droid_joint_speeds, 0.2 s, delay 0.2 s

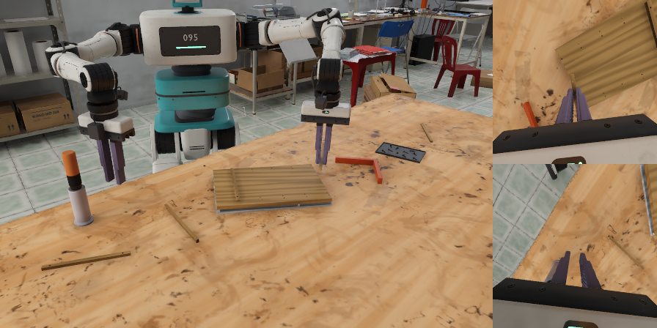R joints 88 27 -85 58 -94 92 -116, 604 -228 98, 1 -1 -100, 54 84 0, 24. L joints 107 41 -124 70 -69 74 -1, 564 341 82, 0 0 -100, -38 -92 0, 8. Torso joints 287. Base. Camera 1519 -37 580, -88 15 -45, 17 99 0

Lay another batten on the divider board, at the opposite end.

[0.00, 0.00, 0.00, 0.00, 0.00, 0.00, 0.00, 0.81, -0.21, -0.33, 0.05, -0.60, 0.14, 0.05, 0.29, 1.00, 0.000, 0.000, 0.000, 0.00]
